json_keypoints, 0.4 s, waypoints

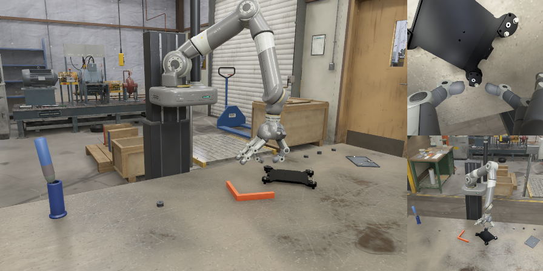R 458 227 41, -2 -5 -100, -29 -96 5, 39, tips 0 -33 158, 30 125 157, 0 30 160, -30 124 157. Base. Camera 1361 -598 426, -85 48 -22, 49 87 0
{"arm": {"points": [460.2, 233.4, 161.2, 466.3, 255.8, 39.8, 449.4, 198.9, 43.0], "thumb": [0.0, -32.7, 158.1], "index": [30.3, 124.5, 156.9], "middle": [0.0, 30.1, 160.2], "ring": [-30.3, 124.5, 157.2]}, "base": [0.0, 0.0, 0.000]}

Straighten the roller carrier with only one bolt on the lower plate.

{"arm": {"points": [461.5, 231.2, 140.8, 468.0, 254.0, 19.4, 450.9, 196.6, 22.5], "thumb": [0.0, -32.9, 158.2], "index": [30.3, 124.8, 156.7], "middle": [0.0, 30.3, 160.3], "ring": [-30.3, 124.3, 157.4]}, "base": [0.2, 0.0, 0.000]}
